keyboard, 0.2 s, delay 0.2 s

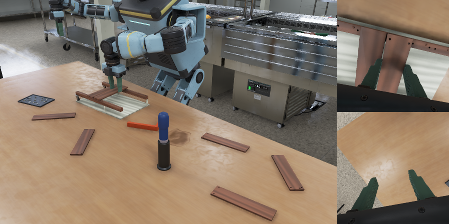R -619 367 1776, 0 100 -1, 49 0 -87, 60. L -253 548 1374, 3 100 3, 79 0 -61, 42. Base. Camera 619, 0 44 90, 100 0 0

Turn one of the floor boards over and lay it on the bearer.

L> a1 x9
